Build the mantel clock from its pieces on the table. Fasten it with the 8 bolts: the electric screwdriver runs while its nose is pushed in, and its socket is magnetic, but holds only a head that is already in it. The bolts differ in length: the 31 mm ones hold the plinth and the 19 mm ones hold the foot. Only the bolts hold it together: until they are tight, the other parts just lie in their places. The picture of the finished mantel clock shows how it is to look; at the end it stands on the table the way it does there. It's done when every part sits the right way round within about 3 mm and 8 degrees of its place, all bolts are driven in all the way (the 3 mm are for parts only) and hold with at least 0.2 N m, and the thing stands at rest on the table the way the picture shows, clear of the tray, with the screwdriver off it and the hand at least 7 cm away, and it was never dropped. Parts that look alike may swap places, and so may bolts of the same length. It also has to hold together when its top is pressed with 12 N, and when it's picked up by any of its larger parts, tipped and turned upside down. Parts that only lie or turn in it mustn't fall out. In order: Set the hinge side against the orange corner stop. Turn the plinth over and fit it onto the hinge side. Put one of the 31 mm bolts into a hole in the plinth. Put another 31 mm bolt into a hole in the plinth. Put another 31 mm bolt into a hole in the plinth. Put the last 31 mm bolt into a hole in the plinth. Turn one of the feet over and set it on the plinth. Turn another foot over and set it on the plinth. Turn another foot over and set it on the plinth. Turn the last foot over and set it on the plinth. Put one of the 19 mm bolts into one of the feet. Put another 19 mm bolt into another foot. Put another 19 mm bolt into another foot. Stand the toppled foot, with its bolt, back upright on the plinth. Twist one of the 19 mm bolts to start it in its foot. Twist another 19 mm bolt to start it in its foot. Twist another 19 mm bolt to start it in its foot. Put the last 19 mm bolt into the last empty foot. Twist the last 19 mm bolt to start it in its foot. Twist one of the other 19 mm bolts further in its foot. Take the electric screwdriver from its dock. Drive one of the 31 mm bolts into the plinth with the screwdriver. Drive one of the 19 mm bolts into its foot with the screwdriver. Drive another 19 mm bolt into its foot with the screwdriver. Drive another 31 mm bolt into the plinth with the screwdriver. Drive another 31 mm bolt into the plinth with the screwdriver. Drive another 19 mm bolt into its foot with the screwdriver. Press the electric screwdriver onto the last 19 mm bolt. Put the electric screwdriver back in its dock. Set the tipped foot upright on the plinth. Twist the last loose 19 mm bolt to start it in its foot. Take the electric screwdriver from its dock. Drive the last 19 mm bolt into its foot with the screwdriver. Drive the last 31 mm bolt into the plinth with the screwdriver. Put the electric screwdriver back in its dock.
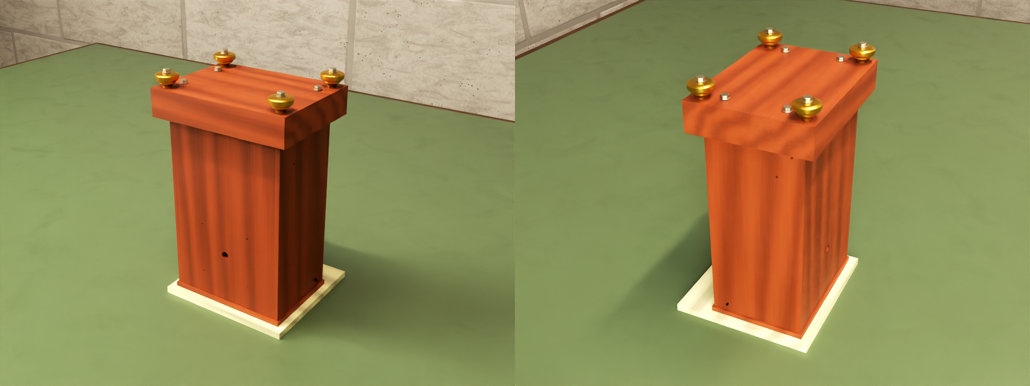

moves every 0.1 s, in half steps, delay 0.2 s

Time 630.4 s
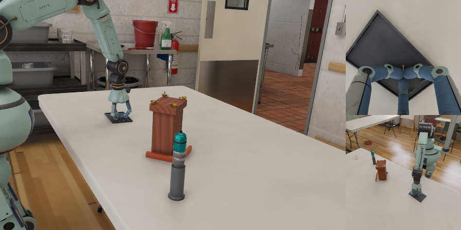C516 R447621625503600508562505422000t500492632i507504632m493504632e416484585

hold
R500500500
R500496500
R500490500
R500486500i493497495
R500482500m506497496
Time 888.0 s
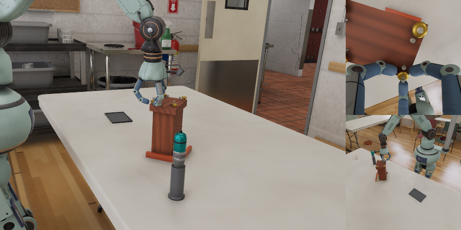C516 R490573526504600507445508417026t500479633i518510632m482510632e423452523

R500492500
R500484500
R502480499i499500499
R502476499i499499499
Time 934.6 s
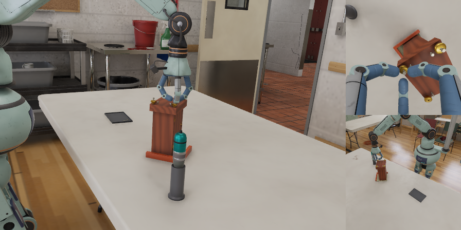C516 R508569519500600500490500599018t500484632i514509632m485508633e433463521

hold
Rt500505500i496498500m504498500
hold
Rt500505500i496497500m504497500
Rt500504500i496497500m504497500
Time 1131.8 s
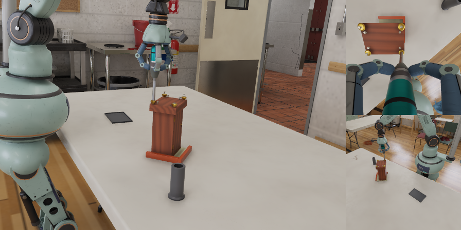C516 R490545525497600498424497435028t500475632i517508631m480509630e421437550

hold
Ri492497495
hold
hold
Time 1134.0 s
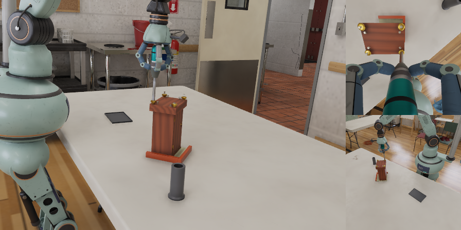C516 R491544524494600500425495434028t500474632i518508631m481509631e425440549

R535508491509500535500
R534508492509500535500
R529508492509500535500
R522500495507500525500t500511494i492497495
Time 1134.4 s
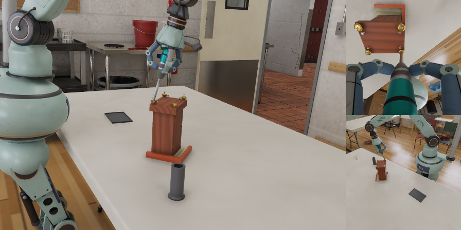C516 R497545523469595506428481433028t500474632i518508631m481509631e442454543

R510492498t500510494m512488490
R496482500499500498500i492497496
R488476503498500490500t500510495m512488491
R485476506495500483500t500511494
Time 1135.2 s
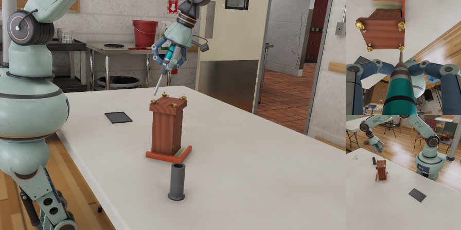C516 R498540523468595506428481433028t500474632i517508631m480509631e438450545

R489492520494500470500
R491496515494500476500t500511494
R493496509495500483500
R498498505498500490500
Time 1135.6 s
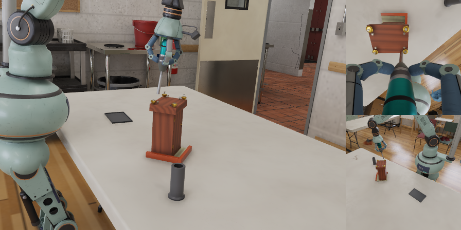C516 R496539527491600500425493434029t500474632i517508631m480509631e425439551

R499498503
hold
hold
hold
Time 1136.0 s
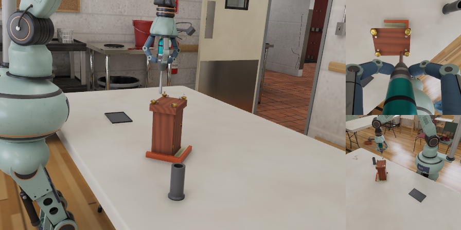C516 R496539528497600498425497434029t500474632i517508631m480509631e423438552

hold
hold
hold
hold
hold
hold
hold
hold
hold
hold
hold
hold
hold
hold
hold
hold
Ri494497496
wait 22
Ri494496496
hold
hold
Rt500510494m512489490
hold
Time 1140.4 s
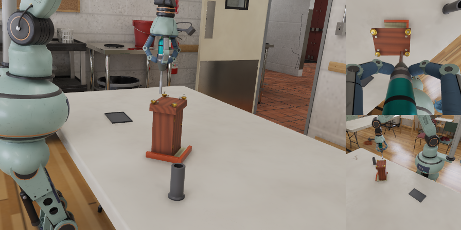C516 R496539528497600498425497434029t500474632i518508631m481509631e423438552

hold
Rt500511494i493497496m513489490
Rm513488490
R499498498
R498500494
R495500489
R494500487
R494500487m512489490
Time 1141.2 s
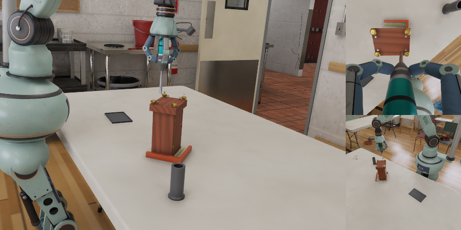C516 R495539527497600499425497434029t500474632i518508631m481509631e423438551

R493500490
R495502493
R498504496m513488490
R499506498
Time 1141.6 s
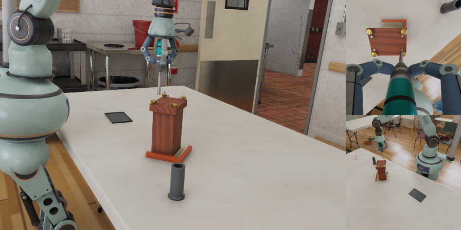C516 R494539525497600499425497435029t500474632i518508631m481509631e422438550

R499506498
R500506500
R500506500
R500506500
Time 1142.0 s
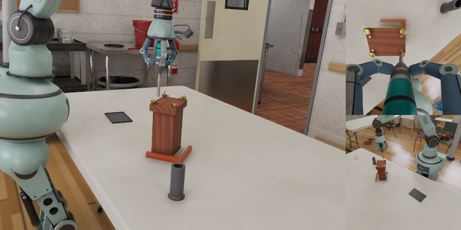C516 R494541524497600499425497434029t500474632i518508631m481509631e423438550

R500506500m512489490
R500506500
R500506500
R500506500m513488490
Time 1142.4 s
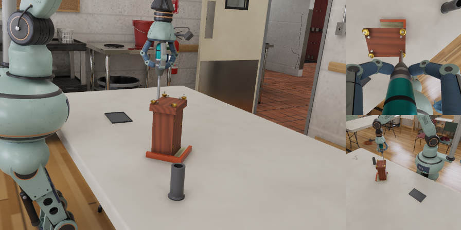C516 R494543524497600499425496435029t500474632i518508631m481509631e424438550

R500508500
R498508501
R498508501
R500510500
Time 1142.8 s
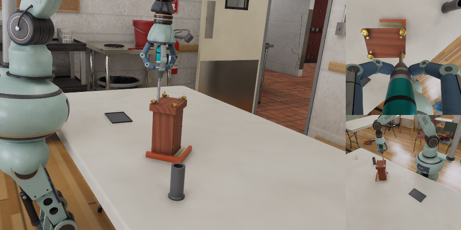C516 R494545524497600498425497435029t500474632i518508631m481509631e424439550

hold
Rt500512494i492496495m513488490
hold
hold
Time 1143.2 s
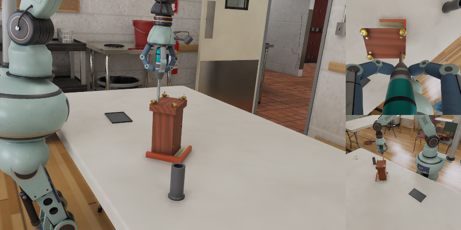C516 R494546524497600499425497434028t500474632i518508631m481509631e425439550

R498506501
hold
Rt500511494m514488489
hold
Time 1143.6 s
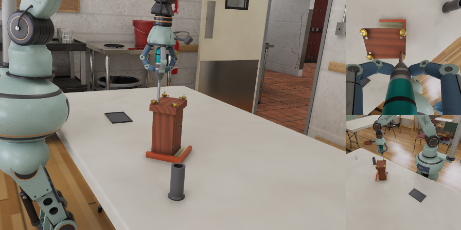C516 R494546524497600499425497434028t500474632i518508631m481509631e425439550

R500506500
Rt500512494
R500506500
R500506500
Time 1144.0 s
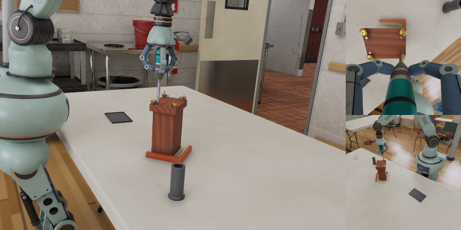C516 R494546524497600499425497434028t500474632i518508631m481509631e425439550

hold
R500506500
hold
R500506500
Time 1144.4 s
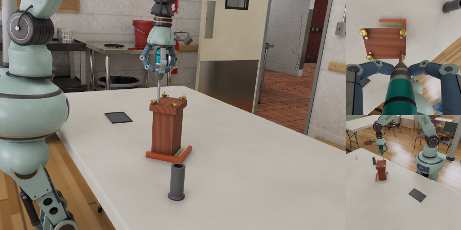C516 R494546524497600499425497434028t500474632i518508631m481509631e425439550

hold
R500506500
hold
hold
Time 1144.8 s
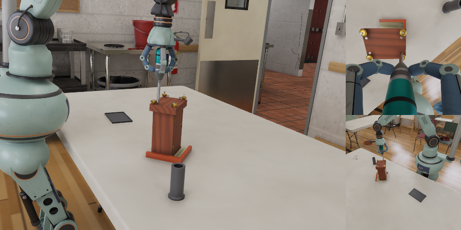C516 R494546524497600499425497434028t500474632i518508631m481509631e425439550

R500506500
R500508500
hold
hold
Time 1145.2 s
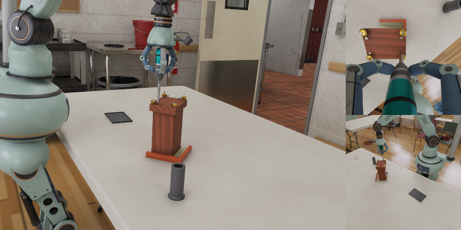C516 R494546524497600499425497434028t500474632i518508631m481509631e425439549

hold
hold
hold
hold
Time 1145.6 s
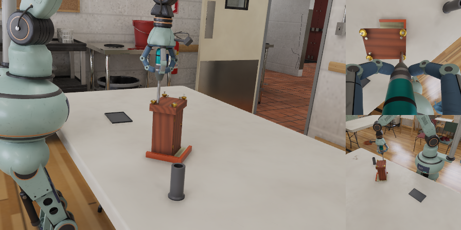C516 R494547524497600499425497434028t500474632i518508631m481509631e425439549

hold
hold
R498506501
hold
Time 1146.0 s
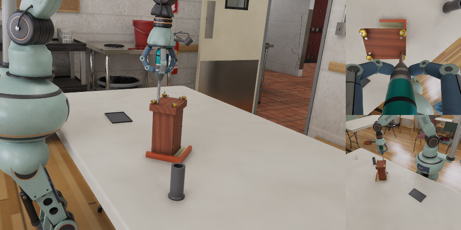C516 R494547524497600499425497434028t500474632i518508631m481509631e425439549

R500506500m514487489
hold
Rm513487490
R500508500
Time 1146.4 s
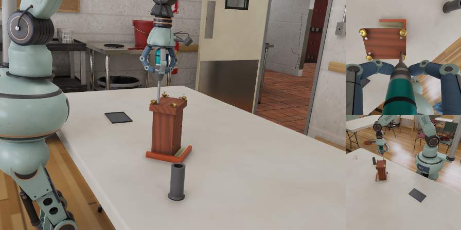C516 R494547524497600499425497434028t500474632i518508631m481509631e425439549

hold
hold
hold
hold
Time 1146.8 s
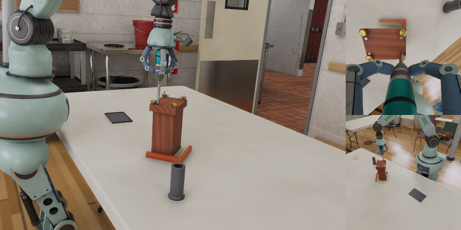C516 R494547524497600499425497434028t500474632i518508631m481508631e425440549

hold
hold
hold
hold
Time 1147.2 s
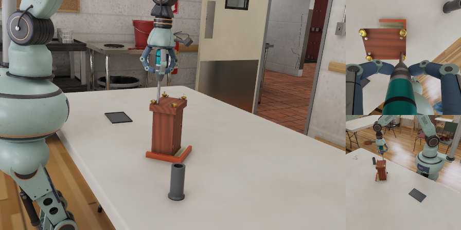C516 R494547524497600499425497434028t500474632i518508631m481508631e425440549

hold
R498508501
hold
R500506500m514488489
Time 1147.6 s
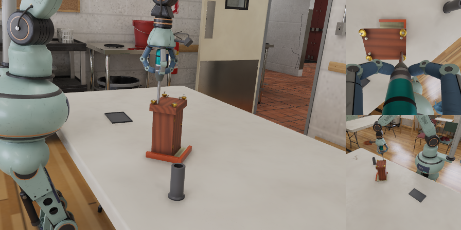C516 R494547524497600499425497434028t500474632i518508631m481508631e425440549

hold
hold
hold
hold
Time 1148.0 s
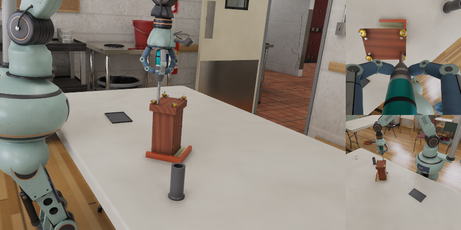C516 R494547524497600499425497434028t500474632i518508631m481508631e425440549

hold
hold
hold
hold
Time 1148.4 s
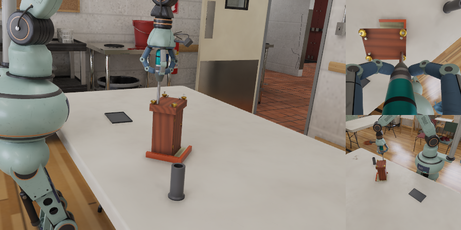C516 R494547524497600499425497434028t500474632i518508631m481508631e425440549

hold
hold
R500506500
hold
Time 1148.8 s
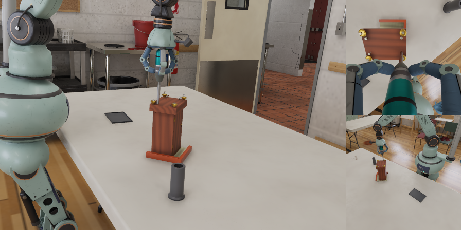C516 R494547524497600499425497434028t500474632i518508631m481508631e425440549

R500506500t500513494m513485489
Ri488500495m511483488
Ri489497495m511486490
Rt500512494
